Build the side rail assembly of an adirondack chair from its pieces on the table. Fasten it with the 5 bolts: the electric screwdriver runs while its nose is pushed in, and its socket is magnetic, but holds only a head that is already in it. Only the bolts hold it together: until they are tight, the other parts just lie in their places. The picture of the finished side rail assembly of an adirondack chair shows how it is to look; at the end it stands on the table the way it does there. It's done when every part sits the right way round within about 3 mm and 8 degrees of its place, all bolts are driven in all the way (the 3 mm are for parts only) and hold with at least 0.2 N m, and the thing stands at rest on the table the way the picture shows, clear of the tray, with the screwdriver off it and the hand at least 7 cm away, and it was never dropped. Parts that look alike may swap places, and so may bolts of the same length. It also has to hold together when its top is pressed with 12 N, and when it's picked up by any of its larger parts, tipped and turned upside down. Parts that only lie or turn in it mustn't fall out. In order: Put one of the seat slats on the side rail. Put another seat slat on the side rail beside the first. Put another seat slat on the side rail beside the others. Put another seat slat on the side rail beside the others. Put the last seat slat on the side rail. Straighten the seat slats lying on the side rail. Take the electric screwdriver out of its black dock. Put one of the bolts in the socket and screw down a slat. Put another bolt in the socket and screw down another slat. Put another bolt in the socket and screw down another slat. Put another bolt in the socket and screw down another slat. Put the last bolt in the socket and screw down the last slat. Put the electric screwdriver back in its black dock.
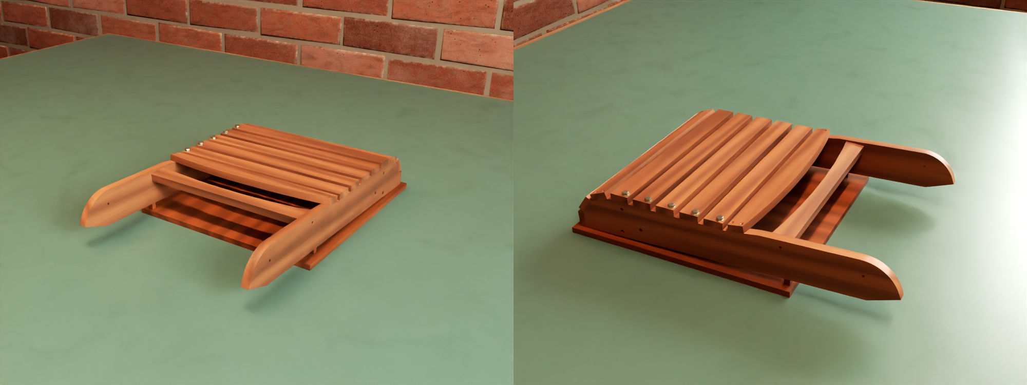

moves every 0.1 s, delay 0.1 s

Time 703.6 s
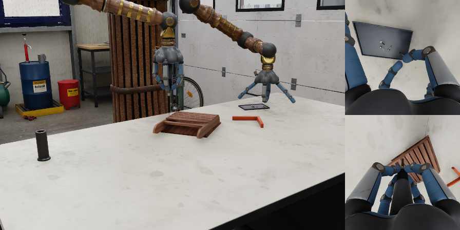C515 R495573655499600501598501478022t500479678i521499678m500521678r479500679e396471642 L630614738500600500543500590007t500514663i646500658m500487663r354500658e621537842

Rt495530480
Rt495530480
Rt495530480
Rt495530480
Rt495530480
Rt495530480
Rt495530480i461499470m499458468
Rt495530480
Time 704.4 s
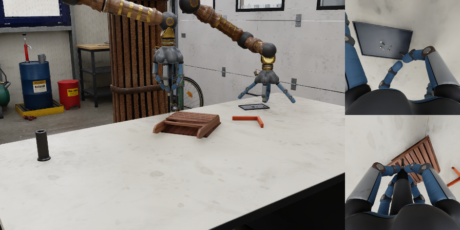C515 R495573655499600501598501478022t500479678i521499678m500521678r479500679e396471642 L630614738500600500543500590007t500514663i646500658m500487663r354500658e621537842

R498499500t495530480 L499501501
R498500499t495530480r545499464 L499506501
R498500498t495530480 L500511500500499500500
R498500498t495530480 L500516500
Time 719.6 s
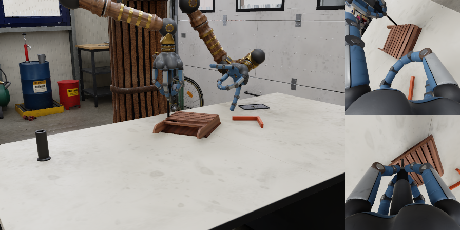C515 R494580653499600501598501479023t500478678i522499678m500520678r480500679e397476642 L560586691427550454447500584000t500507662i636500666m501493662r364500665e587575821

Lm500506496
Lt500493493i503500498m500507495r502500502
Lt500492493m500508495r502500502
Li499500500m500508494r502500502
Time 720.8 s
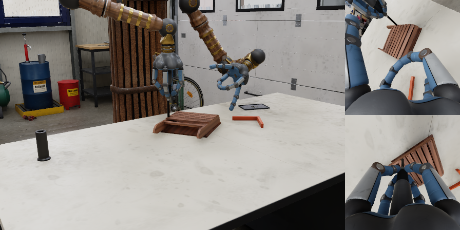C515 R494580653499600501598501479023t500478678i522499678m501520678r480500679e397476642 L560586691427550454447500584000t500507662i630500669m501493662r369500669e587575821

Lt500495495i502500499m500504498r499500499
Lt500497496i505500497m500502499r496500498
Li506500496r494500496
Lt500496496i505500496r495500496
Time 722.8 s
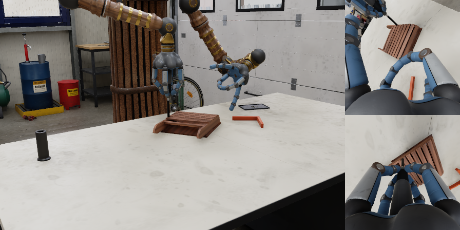C515 R494579653499600502598501479023t500478678i522499678m500521678r480500679e396475642 L560586691427550454446500584000t500507662i630500669m501494662r369500669e587575821

R488502493506500490500e463512511 Lt500496496i503500498m500501499r498500499
R484503491509500487500 Li505500497r495500497
R482504490510501485500 Li505500497r494500496
R482506490510501485500 Lt500497497i505500497r495500497
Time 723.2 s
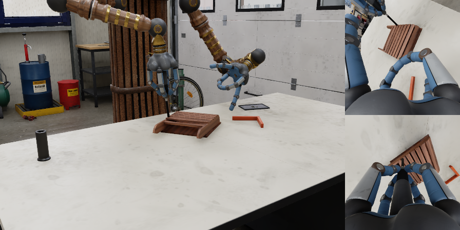C515 R490579651513599510597490478023t500478678i522499678m500521678r480500679e381480647 L560586691427550454447500584000t500507662i632500668m501493662r367500668e587574821

R484507490510500485500 Li503500498r497500498
R486507491509500487500 Lr498500499
R489504495506500491500 Li501500499
R494499498503500495500 Li501500499
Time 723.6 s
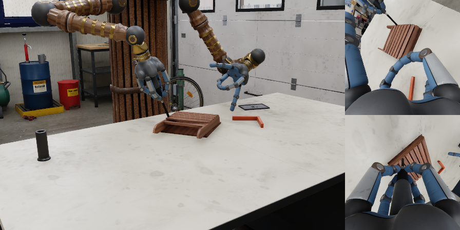C515 R483582647534591524593472475023t500478678i522499678m500521678r480500679e362494659 L560586690427550454446500584000t500507662i637500665m501493662r362500664e587574821

R498492500501500498500e497498502 Lr497500497
R500485501 Le505499500
R507479504501500499500
R518475510502500498500 Lr502500501
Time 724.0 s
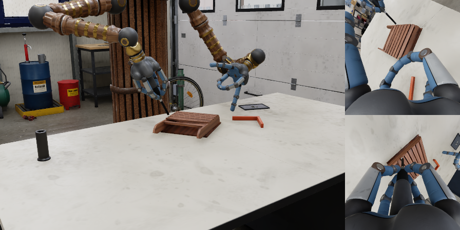C515 R482579646539588526591468474023t500478678i522499678m500521678r480500679e358495662 L560586690427550454446500584000t500507662i638500664m501493662r360500663e587574822

R527472515502500497500e515493489
R532471518503500496500 Lr502500502
R535474519504500495500e518502488
R536478520504500494500
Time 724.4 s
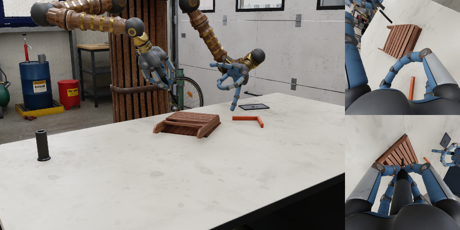C515 R493567651543585529589464473023t500478678i522499678m500521678r480500679e363493658 L560586690427550454447500585000t500507662i638500664m501493662r361500663e588574822

R536479519504500493500e520508490
R536478519504500493500
R536478521504500493500e523508489
R535479524504500494500
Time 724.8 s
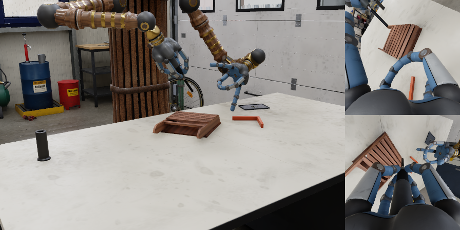C515 R510558659551579534586458471023t500478678i522499678m500521678r480500679e371495653 L560586690427550454447500585000t500507662i638500664m501493662r361500664e588574822

R534480524504500495500e524506490
R533484523503500495500
R528491519502500496500e523505492
R519500514
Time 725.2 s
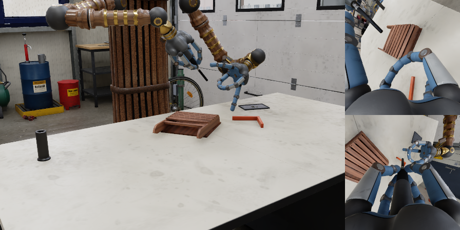C515 R526550668557573538582453468023t500478678i522499678m500521678r480500679e382497648 L560586690427550454447500585000t500507662i638500664m501493662r361500664e588574822

R511503507
R503501503500500499500
R499499501m500458467
hold
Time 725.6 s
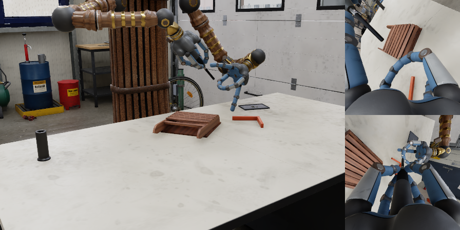C515 R532550672558571540582452468023t500478678i522499678m500521678r480500679e387499647 L560586690427550454447500585000t500507662i638500664m501493662r361500664e588574822

hold
hold
hold
hold
hold
hold
hold
hold
hold
Lm499502500
hold
Ri457500467
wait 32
R501500502500501501500
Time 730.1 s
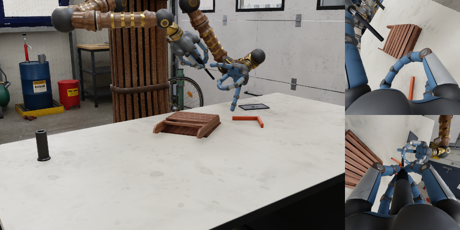C515 R532550672558571540581451468023t500478678i522499678m500521678r480500679e387499647 L560586690427550454447500584000t500507662i638500664m501494662r361500664e588574822

R503502503502503502500 L499499500502499499500
R505506505505506504500 L500499500503499499500
R507510507508510506500e510499496 L500498500503499500500
R508511507508511506500 L499498501502499500500
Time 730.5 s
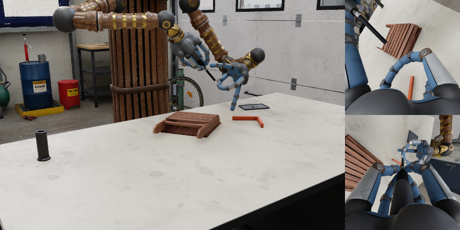C515 R534553673558571540581457460023t500478678i522499678m500521678r480500679e388499646 L560586690428552455446498584000t500507662i638500664m501494662r361500664e589573821

R507507504505508504500 L499498501502499499500
R503503503503504502500 L499498501502499499500
hold
hold
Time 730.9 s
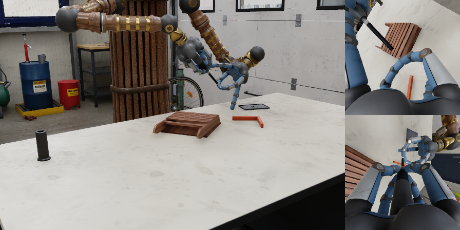C515 R537556675558571540578465448023t500478678i522499678m500521678r480500679e391499645 L560585690429555455444495583000t500507662i638500664m501494662r361500664e590573821

R500498501
hold
hold
hold
hold
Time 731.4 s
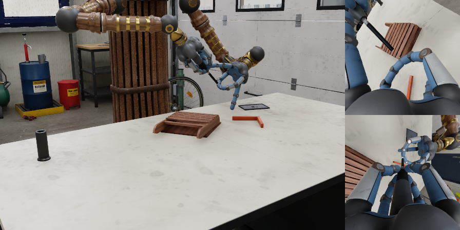C515 R537556675558571540578465449023t500478678i522499678m501521678r480500679e391499645 L560585690429554455444495583000t500507662i638500664m501494662r361500664e590573821

hold
hold
hold
hold
hold
hold
hold
hold
hold
hold
hold
hold
hold
Rm501458467
hold
hold
hold
hold
hold
hold
Rm500458467
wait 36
R500500501
R503503503
R505505504e509501498
R506506504
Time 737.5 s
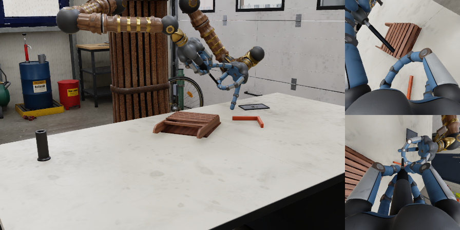C515 R538557675558571540578465449023t500478678i522499678m500521678r480500679e392500645 L560585690429555455444495583000t500507662i638500664m501494662r361500664e590573821

R505506503
R504505503
R502502503i457501467
R501501504t499531479
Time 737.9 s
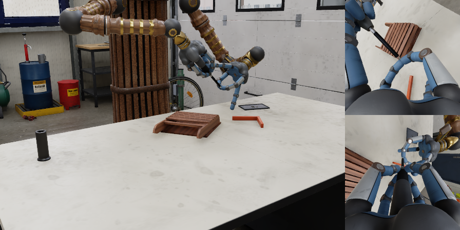C515 R540560676558571540578465449023t500478678i522499678m500521678r480500679e395501644 L560586690429554455444495583000t500507662i638500664m501494662r361500664e590573821

Rt499531479
R500499502t499531479 L500499501
R501499502t499531479
R501500502t499531479
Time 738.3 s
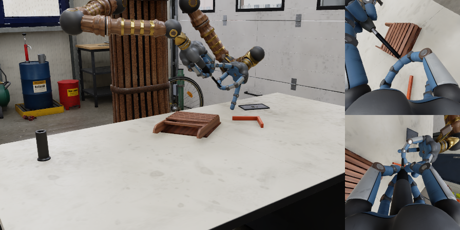C515 R541561677558571540578465449023t500478678i522499678m500521678r480500679e396501644 L560585690429554455444495583000t500507662i638500664m501494662r361500664e590573821

R501500502t499531479
R501500502t499531479 Lm501501499
R501500502t499531479
R501501503t499531479
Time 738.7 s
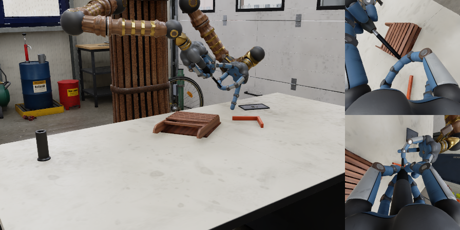C515 R541561677558571539578465449023t500478678i522499678m500521678r480500679e396502644 L560585690429555455444495583000t500507662i638500664m500493662r361500664e590573821

Rt499531479 Lm501502499
R500500502t499531479
Rt499531479
Rt499531479 Lt500495496m501503498
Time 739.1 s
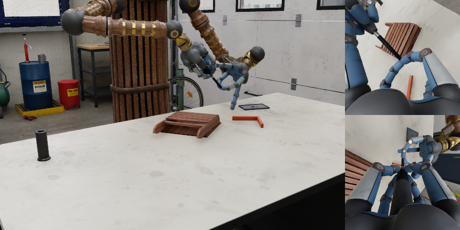C515 R542562677558571539578465448023t500478678i522499678m500521678r480500679e397502644 L560585690429555455444495583000t500507662i638500664m500493662r361500664e590573821

Rt499531479 Li499500501m501504498r501500501
Rt499531479 Lt500494495m501505497
Rt499531479 Li498500502m501506497
Rt499531479 Lt500494494i498500502m501507496r499500499
Rt499531479 Lt500493494i497500502m501507495
Rt499531479 Lt500492493i499500501m501508494r500500499
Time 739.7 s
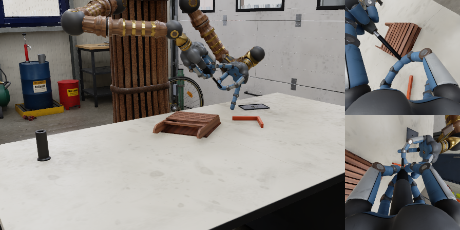C515 R542562677558571539578465448023t500478678i522499678m500521678r480500679e397502644 L560586690429555455444495583000t500507662i637500665m500493662r362500665e590573821

Rt499531479 Li499500500m501509494r502500502
Rt499531479 Lt500491492i499500501m501509493r505500503
Rt499531479 Lm501510493
Rt499531479 Li497500502m501511492r500500499
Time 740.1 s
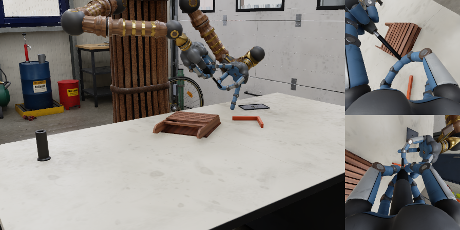C515 R542562677558571539578465448023t500478678i522499678m500521678r480500679e397502644 L560586690429555455444495583000t500507662i635500667m500493662r362500665e590573821

Rt499531479 Lt499490491i499500500m501512491r495500496
Rt499531479
Rt499531479 Lt500489490i498500501m502513490
Rt499531479m501458467 Li496500502m502514489r495500496
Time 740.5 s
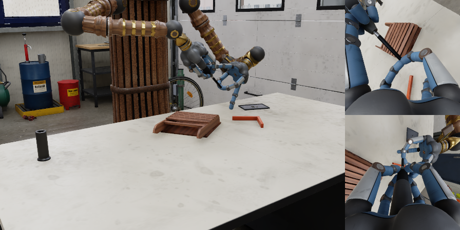C515 R542562677558571539578465448023t500478678i522499678m500521678r480500679e397502644 L560586690429555455444495583000t500507662i633500668m500493662r368500669e590573821

Rt499531479 Lt500488489i496500503r496500497
Rt499531479 Li497500502m502515488
Rt499531479 Lt500487488i497500502m502516487
Rt499531479 Lr497500498
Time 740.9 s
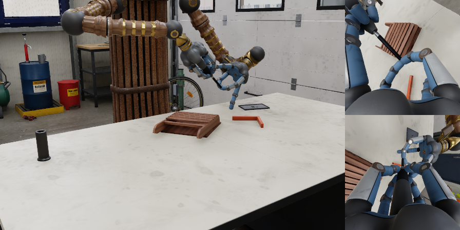C515 R542562677558571539578465448023t500478678i522499678m500521678r480500679e397502644 L560585690429555455444495583000t500507662i630500669m500493662r368500669e590573821

Rt499531479r544500465 Li497500502m502517486
Rt499531479 Lt500486487i496500502m502518485
Rt499531479 Lm502519484r499500499
Rt499531479 Lt500485486i496500502r501500500
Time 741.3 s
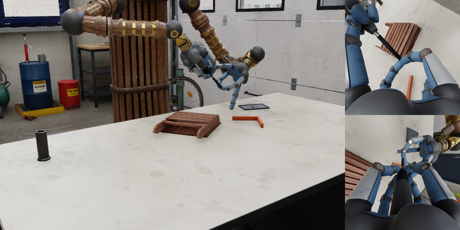C515 R542562677558571539578464448023t500478678i522499678m500521678r480500679e397502644 L560585690429554455444495583000t500507662i628500671m500493662r366500667e590573821

Rt499531479 Li496500502m502520483
Rt499531479 Lt500485485i496500503m502521482r504500502
Rt499531479 Lt500484484i495500503m502521481r507500504
Rt499531479 Lm502522480r508500505
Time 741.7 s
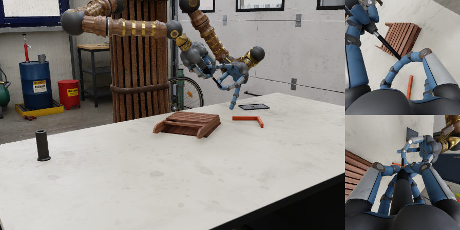C515 R542562677558571539578464448023t500478678i522499678m500521678r480500679e397502644 L560585690429554455444495583000t500507662i627500671m500493662r368500668e590573821

Rt499531479 Li495501503r508500505
Rt499531479 Lt499483483i494501503m502523479r507500503
Rt499531479 Lt499483483r504500502
Rt499531479 Lt499482482m502524478r503500501
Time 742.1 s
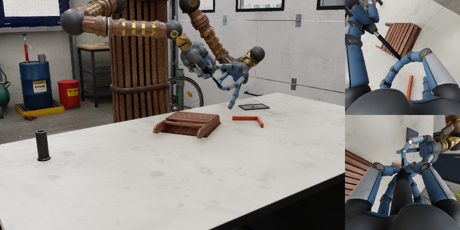C515 R542562677558571539578464448023t500478678i522499678m500521678r480500679e397502644 L560585690429554455444495583000t500507662i626500672m500493662r376500673e590573821

Rt499531479 Lt499482482i493500504m502524477r502500501
Rt499531479 Lt499482481m502525476
Rt499531479 Lt499481481i492500504r502500501
Rt499531479 Lt499481480m502526474r502500501
Rt499531479 Lt499481480m502527474r503500501
Rt499531479 Lt499481480i492501504
Rt499531479 Lt499481480i491501504r502500501
Rt499531479 Lt499480480
Rt499531479 Lt499480480
Rt499531479 Lt499480480i493501504
Rt499531479 Lt499481480
Rt499531479 L498500500t499481480
Rt499531479 Lt499481480i492501504
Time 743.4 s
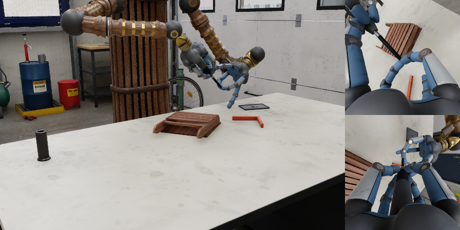C515 R542562677559571539578464448023t500478678i522499678m500521678r480500679e397502644 L560585690429554455444495583000t500507662i624499673m500493663r384500677e590573821

Rt499531479 Lt499480480
Rt499531479 Lt499485485i494500503m502521481
Rt499531479 Lt500495495i498500501m501508494
R501500503t499531479 Lt500501500i501500500m500499500
Rt499531479 Lt500502500i499500500
Rt499531479 Lt500502500i499500500m500497500
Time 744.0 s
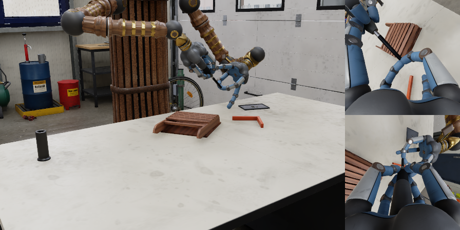C515 R542562677558571539578464448023t500478678i522499678m500521678r480500679e397502644 L560586690429554455444495583000t500508662i625499673m500493662r384500677e590573821

Rt499531479 Lt500503500m500497500
Rt499531479 Lt500505500i502500499m500494500r494500497
Rt499531479 Lt500506501i511500494r484500491
Rt499531479 Lt500506502i516500490m500497501r483500491
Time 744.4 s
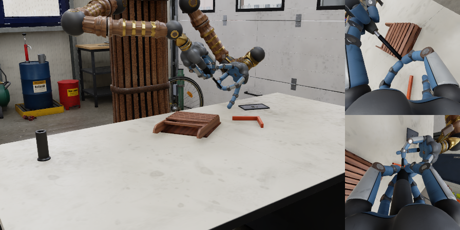C515 R542562678558571539578465449023t500478678i522499678m500521678r480500679e397502644 L560586690429554455444495583003t500511661i625500672m500488662r381500675e590573821

Rt499531479 Lt500504502i516501489r484500490
Rt499531479 Lt500500501i512500491r487500491
Rt499531479 Lr488500491
Rt499531479 Lr491500493
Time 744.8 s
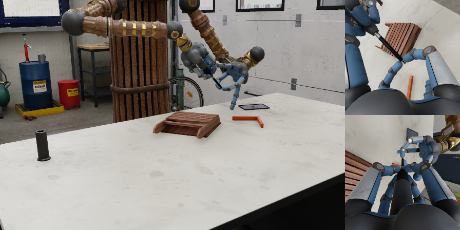C515 R542562678558571540578465449023t500478678i522499678m501521678r480500679e397502644 L560586690429554455444495583009t500515663i644500659m500486663r361500663e590573821

Rt499531479
R499498500t499531479
R497495499t499531479 L501500502
R495492497t499531479 L502502503
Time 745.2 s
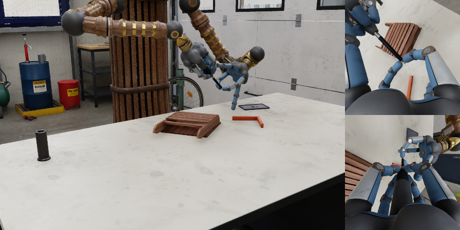C515 R542562678558571540578465449023t500478678i522499678m501521678r480500679e397502644 L560586690429554455444495583008t500514663i645500659m500486663r354500658e590573821

R492489495t499531479e494493500 L504505505
R489488494t499531479 L506505506
R488490494t499531479 L508498508502500499500
R486494494498499502500t499531479 L510490511504499497500
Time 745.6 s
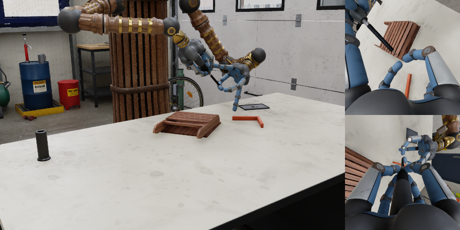C515 R539559675558571539578465448023t500478678i522499678m501521678r480500679e394500645 L562587691429554455444495583008t500514663i645500659m500486663r354500658e589573822

R477498491494498506500t499531479e492479499 L520487520506498495500
R469501489490497510500t499531479 L530489529508498493500
R465504489486495514500t499531479e502455495 L534492531510497492500
R465506489484494517500t499531479 L534496530512496491500
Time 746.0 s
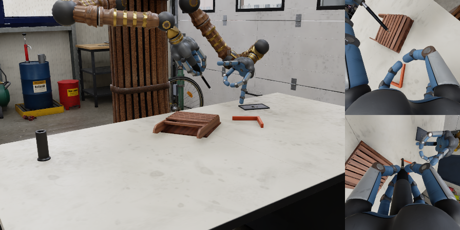C515 R527559671549581533583468455023t500478678i522499678m501521678r480500679e389491645 L573583701436565459441492580008t500514663i645500659m500486663r354500658e596568827

R466506487483494519500t499531479 L535498531513496489500e528475514
R466508487483493519500t499531479e523452495 L535499533514495488500
R467511487484493519500t499531479 L534499533514495488500
R468513488485494519500t499531479e530466497 L534499533513494487500
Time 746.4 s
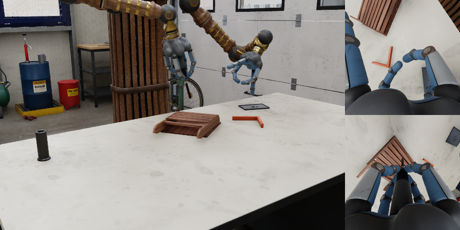C515 R511563665522597515594484470023t500478678i522499678m501521678r480500679e394470643 L590583715452582469433488573008t500514663i645500659m500486663r354500658e606558834

R470516489488495516500t499531479 L534501533513494487500
R475515492491495512500t499531479 L534503534513494487500
R484513496495497507500t499531479i457500467e513495498 L533511533513494486500e512478514
R492510499t499531479 L530520531512494486500e514473516
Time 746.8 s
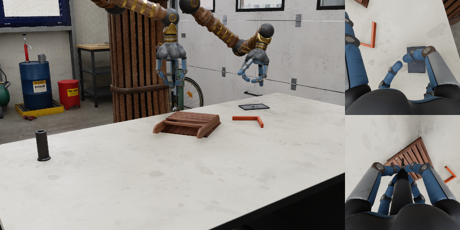C515 R498571660500600500598500478023t500478678i522499678m501521678r480500679e402461642 L607585730472594482424490564008t500514663i645500659m500486663r354500658e613549841

R497504500t499531479 L525529525511494487500e514473514
Rt499531479 L520537520509494488500
Rt499531479 L513541513508495489500e500501499
R499499500t499531479 L505542507507496491500
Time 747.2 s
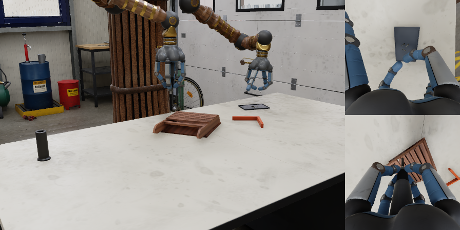C515 R497573660499600500598501478023t500478678i522499678m501521678r480500679e403461641 L619600740492600495417496556008t500514663i644500659m500486663r354500658e617540847

Rt499531479 L501533503504497494500
Rt499531479m500458468 L499522501501499496500
Rt499531479 L498511501
Rt499531479 L498503500
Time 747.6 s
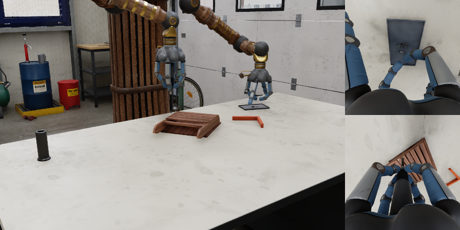C515 R497573659499600500598501478023t500478678i522499678m501521678r480500679e403461641 L620613742500600500415500553008t500514663i644500659m500486663r354500658e615543846

R499498501t499531479 L499499500500500500500
Rt499531479
Rt499531479
Rt499531479
Rt499531479
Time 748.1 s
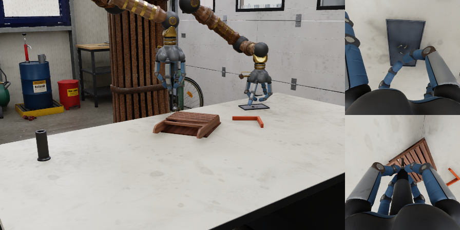C515 R497573660499600500598501478023t500478678i522499678m501521678r480500679e403461641 L620614742500600500415500553008t500514663i644500659m500486663r354500658e615544846

Rt499531479
Rt499531479 L499499500
Rt499531479
Rt499531479
Rt499531479
Rt499531479
Rt499531479
Rt499531479
Rt499531479
Rt499531479
Rt499531479
Rt499531479
